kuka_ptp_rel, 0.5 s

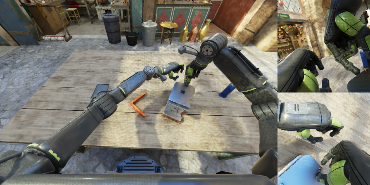R joints 67 47 -50 98 63 -104 51, 497 -268 169, -35 8 -93, 91 -21 -36, 9, tips 15 29 125, 15 64 125, 6 43 74, -10 40 66, -22 39 60. L joints 61 -11 -57 44 113 -26 -50, 586 -263 150, 5 -75 -66, -51 55 -66, 11, tips 18 -29 107, 18 -66 108, 6 -43 74, -10 -40 66, -22 -40 59. Torso joints 354. Base. Head 0 50. Camera 100 -3 558, 64 0 -77, 0 -100 0

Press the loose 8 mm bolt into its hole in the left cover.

R: PTP_REL {A1 -0.11, A2 -0.18, A3 -0.10, A4 -0.12, A5 -0.19, A6 0.15, A7 0.04}
R: GRIP(9.3)
